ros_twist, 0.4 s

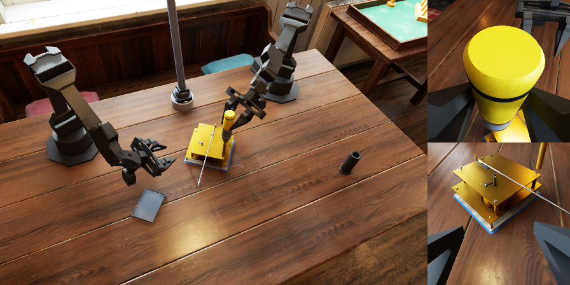R 333 -181 134, -18 81 -56, 97 23 0, 59. L 374 15 251, 26 -74 -62, -95 -33 -1, 33. Camera 937 -359 1001, -54 31 -78, 42 91 7

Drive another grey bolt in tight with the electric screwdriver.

right_twist: {linear: {x: 0.000, y: 0.000, z: 0.000}, angular: {x: 0.00, y: 0.00, z: 0.00}}
right_gripper: {position: 0.059}
left_twist: {linear: {x: -0.006, y: -0.001, z: -0.002}, angular: {x: 0.01, y: 0.00, z: -0.02}}
left_gripper: {position: 0.022}
